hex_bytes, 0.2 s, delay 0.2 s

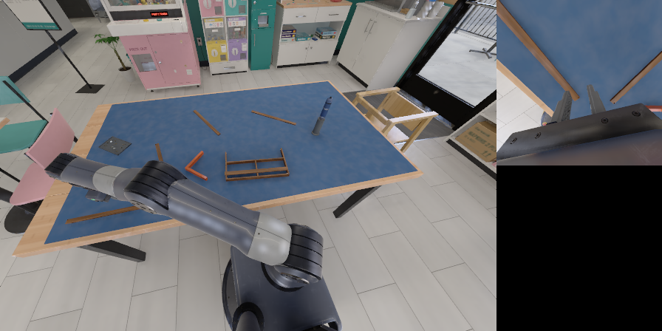R -499 602 309, 5 99 14, 7 -15 99, 32. Base. Camera 687, 0 80 60, 100 0 0

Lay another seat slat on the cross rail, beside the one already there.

85C78E92285C82471AB5B800800800
